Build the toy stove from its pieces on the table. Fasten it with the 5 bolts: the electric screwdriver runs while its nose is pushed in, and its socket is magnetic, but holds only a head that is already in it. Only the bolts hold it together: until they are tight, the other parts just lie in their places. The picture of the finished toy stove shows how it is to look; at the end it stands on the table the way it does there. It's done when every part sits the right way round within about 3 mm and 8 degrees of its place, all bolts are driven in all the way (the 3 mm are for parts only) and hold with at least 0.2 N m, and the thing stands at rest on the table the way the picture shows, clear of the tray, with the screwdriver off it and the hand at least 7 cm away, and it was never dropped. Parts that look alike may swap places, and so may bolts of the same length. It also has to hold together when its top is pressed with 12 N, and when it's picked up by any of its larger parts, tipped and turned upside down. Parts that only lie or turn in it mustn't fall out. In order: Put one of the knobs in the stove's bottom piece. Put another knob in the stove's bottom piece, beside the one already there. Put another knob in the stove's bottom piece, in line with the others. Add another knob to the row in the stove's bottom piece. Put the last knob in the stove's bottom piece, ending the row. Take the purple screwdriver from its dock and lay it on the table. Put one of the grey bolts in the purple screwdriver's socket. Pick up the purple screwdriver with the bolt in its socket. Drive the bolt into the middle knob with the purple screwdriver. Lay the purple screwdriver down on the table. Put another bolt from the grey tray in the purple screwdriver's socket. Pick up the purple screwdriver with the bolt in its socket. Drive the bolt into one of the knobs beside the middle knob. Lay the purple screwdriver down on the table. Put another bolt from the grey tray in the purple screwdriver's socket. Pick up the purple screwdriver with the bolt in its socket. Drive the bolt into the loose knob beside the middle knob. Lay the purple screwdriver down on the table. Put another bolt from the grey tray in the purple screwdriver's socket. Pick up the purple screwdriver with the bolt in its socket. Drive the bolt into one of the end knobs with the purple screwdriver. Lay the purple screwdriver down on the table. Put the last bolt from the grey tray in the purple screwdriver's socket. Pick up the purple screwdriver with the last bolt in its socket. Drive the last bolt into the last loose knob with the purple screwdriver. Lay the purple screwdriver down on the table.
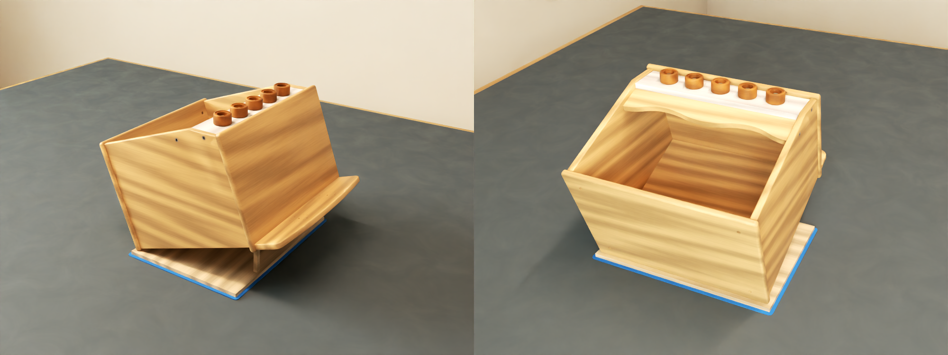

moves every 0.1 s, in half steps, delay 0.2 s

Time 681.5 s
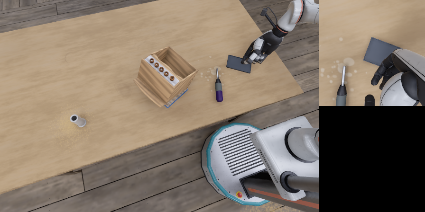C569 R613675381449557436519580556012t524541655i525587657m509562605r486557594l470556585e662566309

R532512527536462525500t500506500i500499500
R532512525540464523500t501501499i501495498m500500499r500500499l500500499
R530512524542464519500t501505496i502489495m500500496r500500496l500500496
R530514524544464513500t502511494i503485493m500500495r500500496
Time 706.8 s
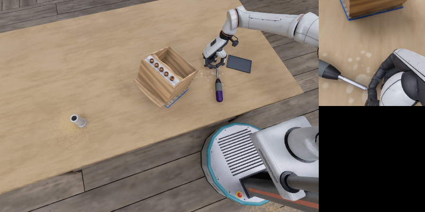C569 R585701393548583470414551505000t523558654i527573657m510563596r486559586l469557577e635591333

R502502497507500500500
R502498494518500497500
R502496494525500497500
R502494494527500498500
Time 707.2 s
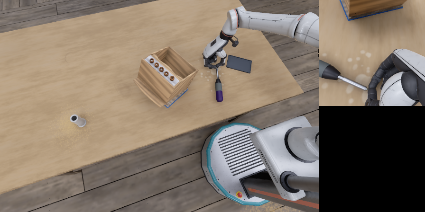C569 R585701392547583471414551506000t523557654i527573656m510563596r486559586l469557577e635590332

R503494495521500504500t502504498
R504496498511500512500
R506498499505502522500
R507496497503504533500
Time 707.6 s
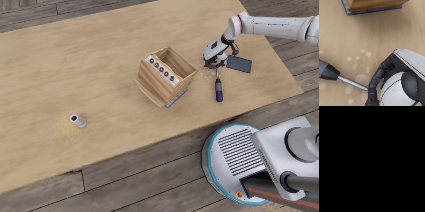C569 R584701392547587486414549515000t523558654i527573656m510563596r486559586l469557577e637582324

R509496496503506537500
R511496497503506540500
R510498499502506542500
R511500497501508543500
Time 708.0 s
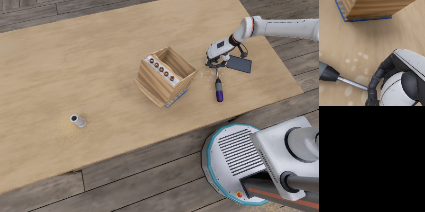C569 R585701391528595488406530518000t523558654i527573656m510563596r486559586l469557577e644577321

R509500496501508543500
R509500496501506543500
R508502498502506542500
R508502498502508542500
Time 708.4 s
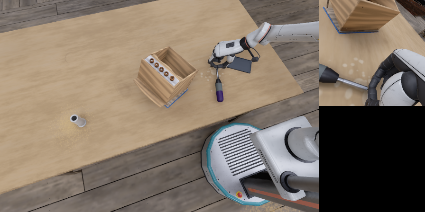C569 R586701391497599488403500523000t524558654i527573656m510563596r486559586l469557577e652575322

R508502498502506542500
R508502498502506539500
R506500499504504519500
R501498498509500494500
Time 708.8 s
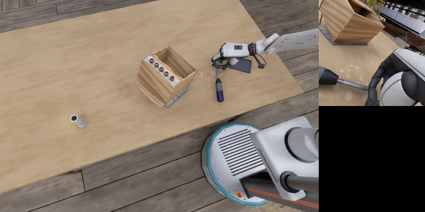C569 R587701391467594491408470526000t524558654i527573656m510563596r486559586l469557577e656578327

R495496497508496472500
R493496496503496462500
R493496496499496460500
R494498498499496457500
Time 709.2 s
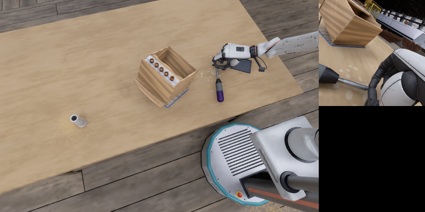C569 R587701391464593495409466526000t524558654i527574656m510563596r486559586l469557577e656577326

R494498498499496457500t501503499
R494498498501498458500i500496498
R497498498501498461500
R494498498501496461500
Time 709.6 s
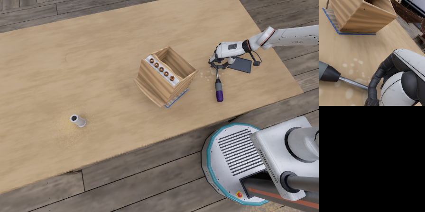C569 R586701391498600494403499522000t524559654i527574657m510563596r486559586l469557577e652574320

R494500498501496461500
R496500500501498461500
R498498499501500468500
Rt501502499
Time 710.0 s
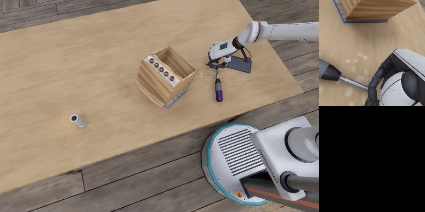C569 R585701391527596494406527520000t524559654i527574657m510563596r486559586l469557577e645575318

R503498499500498496500
R503498499
hold
hold
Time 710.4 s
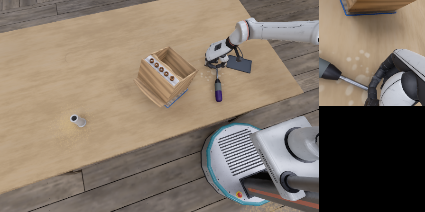C569 R585700391540591495411540520000t524558654i527573657m510563596r486559586l469557577e641577319

hold
R503498502
R503498507
R503498511
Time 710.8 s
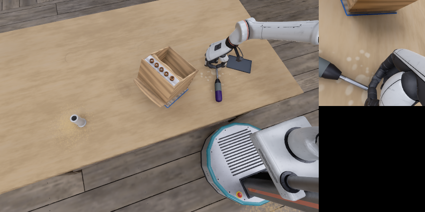C569 R585700391540591495411540520000t524558654i527573657m510563596r486559586l469557577e641577319

R503498511
R504498512
R506494513501500503500t500503499
R505484518503500511500i501497498m499500499r500500499l501501499
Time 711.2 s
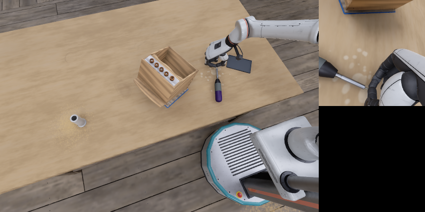C569 R585700393540591495411541520000t525559653i527572656m510563596r486559586l469557577e641578320

R507470516502500520500t501504499i501496498m499500498r500501498
R509460513500500526500m500500497r500501497l500501498
R510452511502500527500t501505498i501495497m500500497r500501497l500501498
R507444507502502523500m500501497r500501497l500501498
